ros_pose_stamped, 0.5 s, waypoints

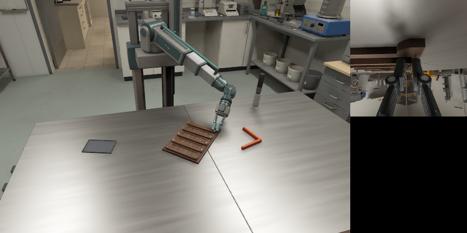R 682 219 32, 55 -53 -64, 69 73 -1, 11. Base. Camera 1616 -243 773, -81 20 -55, 24 97 0
pose: {position: {x: 0.6824, y: 0.2194, z: 0.0319}, orientation: {x: 0.333, y: 0.843, z: -0.161, w: 0.391}}
gripper: {position: 0.0105}
base: {forward: 0.0000, left: 0.0000, turn_left: 0.000}

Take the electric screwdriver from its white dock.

pose: {position: {x: 0.6687, y: 0.2393, z: 0.1080}, orientation: {x: 0.419, y: 0.827, z: -0.173, w: 0.334}}
